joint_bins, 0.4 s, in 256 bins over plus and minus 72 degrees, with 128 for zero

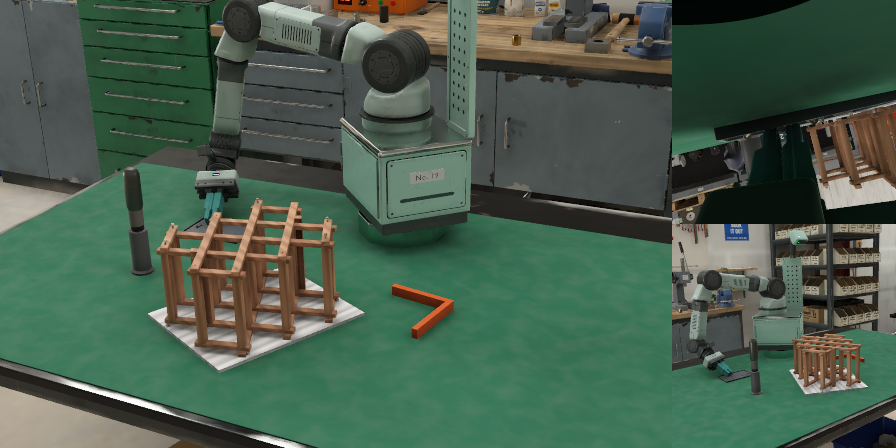R joints 47 74 1 96 62 64 16, 394 -186 22, 35 79 -51, -90 44 7, 6. Camera 739 1894 896, -27 -88 -40, -95 31 -3

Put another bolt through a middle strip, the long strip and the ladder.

124 117 126 135 125 127 131 0
